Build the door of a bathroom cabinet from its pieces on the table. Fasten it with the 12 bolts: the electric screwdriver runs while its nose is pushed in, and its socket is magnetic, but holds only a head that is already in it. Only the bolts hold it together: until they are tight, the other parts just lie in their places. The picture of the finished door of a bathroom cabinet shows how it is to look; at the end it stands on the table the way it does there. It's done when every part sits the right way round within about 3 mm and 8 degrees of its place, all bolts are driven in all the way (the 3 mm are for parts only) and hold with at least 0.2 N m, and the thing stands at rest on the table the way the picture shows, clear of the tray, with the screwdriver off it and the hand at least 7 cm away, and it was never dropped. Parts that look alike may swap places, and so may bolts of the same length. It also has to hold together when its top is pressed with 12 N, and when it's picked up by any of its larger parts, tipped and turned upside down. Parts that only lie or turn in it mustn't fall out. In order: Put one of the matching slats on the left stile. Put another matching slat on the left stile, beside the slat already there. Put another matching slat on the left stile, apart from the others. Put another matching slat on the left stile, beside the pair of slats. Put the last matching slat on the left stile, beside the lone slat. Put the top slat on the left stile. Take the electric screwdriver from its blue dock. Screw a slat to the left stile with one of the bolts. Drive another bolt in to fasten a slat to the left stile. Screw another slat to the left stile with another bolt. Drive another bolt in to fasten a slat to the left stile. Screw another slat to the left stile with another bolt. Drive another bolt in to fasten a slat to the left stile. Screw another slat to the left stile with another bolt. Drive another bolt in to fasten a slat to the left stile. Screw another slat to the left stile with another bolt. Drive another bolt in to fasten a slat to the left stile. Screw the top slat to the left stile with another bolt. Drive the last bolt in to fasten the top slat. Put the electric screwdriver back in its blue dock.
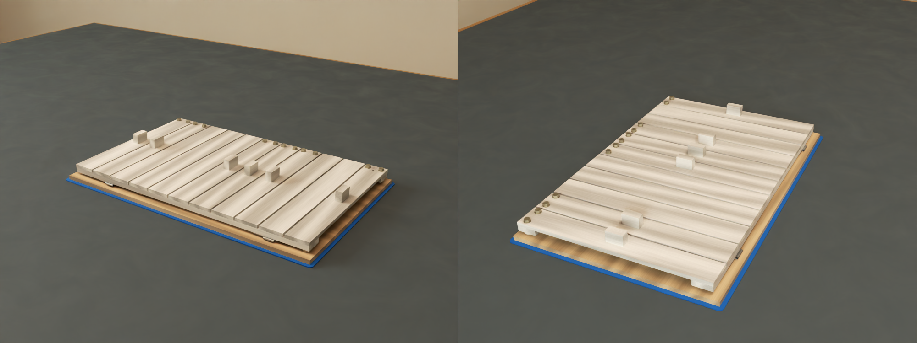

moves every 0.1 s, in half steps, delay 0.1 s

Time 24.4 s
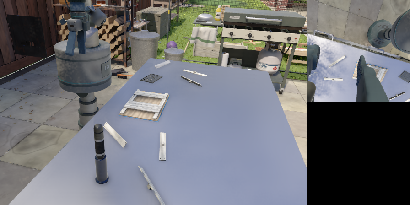C527 R419587539500600500526500597090e405466614

R499498502
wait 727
E501501
E511517
E530545
E550576
E562594
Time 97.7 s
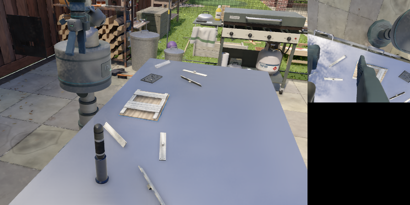C527 R419587539500600500526500597090e405466614

E560590
E543565
hold
hold
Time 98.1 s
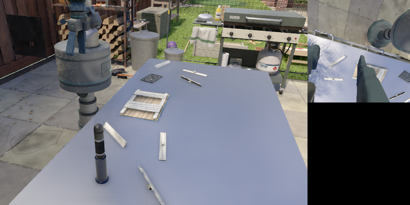C527 R419587539500600500526500597090e405466614

hold
hold
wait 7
R499504502
R499516502e500518500
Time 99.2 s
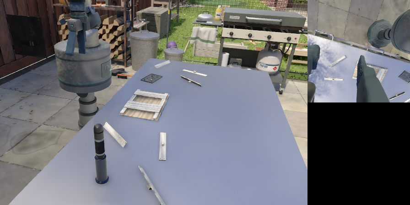C527 R419587539500600500526500597090e405466614

R499526502e500532500
R499534504e499542502
R499540502e500546500
R499552502e500556500
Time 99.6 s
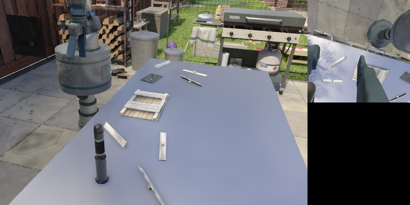C527 R419593539500600500526500597090e405471614

R499558502e500564500
R499564502e499572502
R499568502e500582506
R499572502e499592511
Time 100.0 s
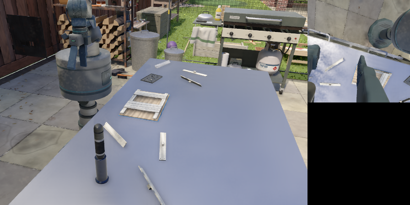C527 R419605539500600500526500597090e405481612

R499576502e496602516
R499578502e496614522
R499576502e494622531
R498574501e491630537
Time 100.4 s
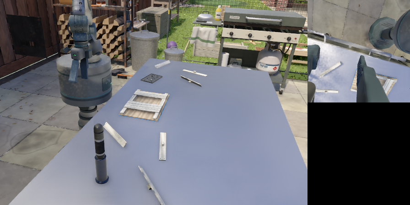C527 R419621539500600500526500597090e406493609

R498572501e491636544
R498568501e489642553
R499562502e489642559
R500556500e488642563
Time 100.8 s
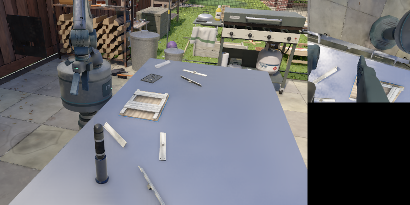C527 R419636539500600499526501597090e407504606

R500548500e486638566
R500538500e487630570
R498528501e487620570
R498520501e488608565
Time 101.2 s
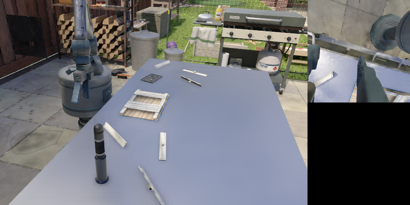C527 R419647539500600499526501597090e407514606

Re489592559
Re491576552
Re492560541
Re495546528
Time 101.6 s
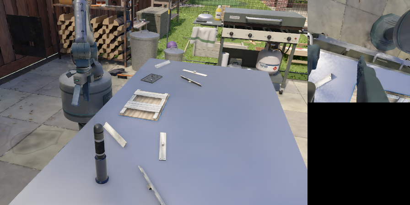C527 R419649539500600499526501597090e406522610

hold
hold
hold
hold
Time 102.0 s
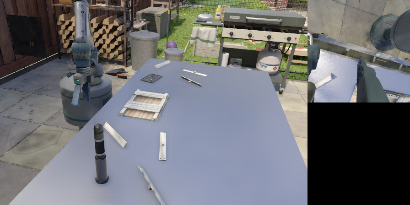C527 R419649539500600500526500597090e405527614

hold
hold
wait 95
R501498502500500500460
R502494506500504500460
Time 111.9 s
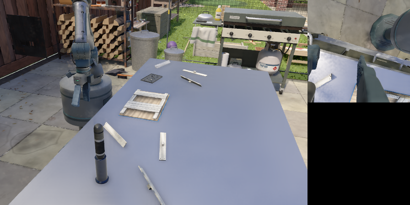C527 R419649539500600500526500597090e405527613

R506492515500510500460
R514490536500520500500
R526490557500526500463
R541488579500532500500
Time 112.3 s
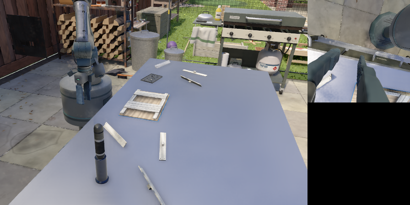C527 R421649542500600500533500594051e405526616

R551488594499532498500e498490574
R551492602499532498500
R547494602500530500500
R548496600502528499500
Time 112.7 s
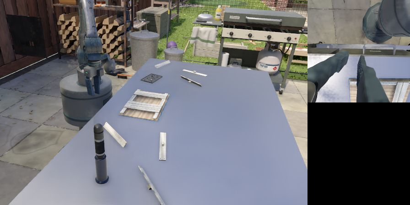C527 R430647560499600499553501585028e405524631

R551498601502526499500
R554498602502524499500
R554496601502524499500
R553498598503524497500
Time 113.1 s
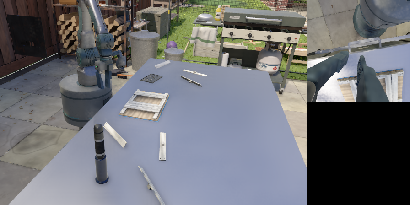C527 R441647580499600499568502573028e401522643

R553500597503524497500
R551498598503522497500
R550498599503522497500
R547500599502522497500
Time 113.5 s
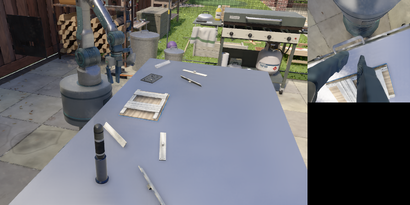C527 R452647600499600499580502560028e397522648

R547502599502522497500
R550502599504522498500
R553502599503520499500
R554502599503520499500
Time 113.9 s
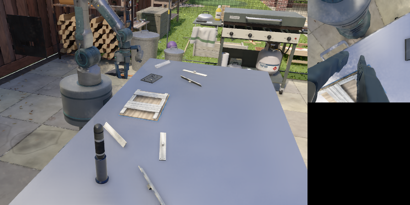C527 R462647620499600499588501547028e394522648

R553500600504522497500
R551500602503522497500
R551500600503522497500
R552498599503522499500
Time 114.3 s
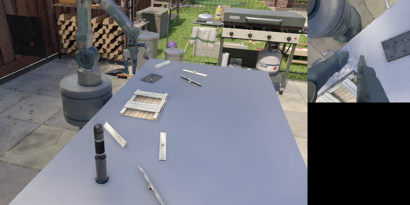C527 R473648640499600499595501533028e401522646

R556496599502522499500
R557496600502522499500
R556498598504522499500
R553500599504522499500
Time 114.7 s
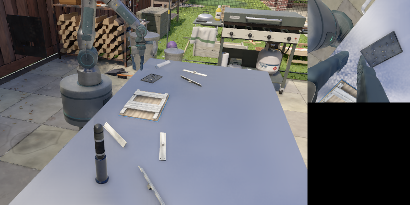C527 R484648661499600498599501517028e412523649

R553504598502522498500
R555502602502522498500
R557500601502522498500
R555500597502522500500
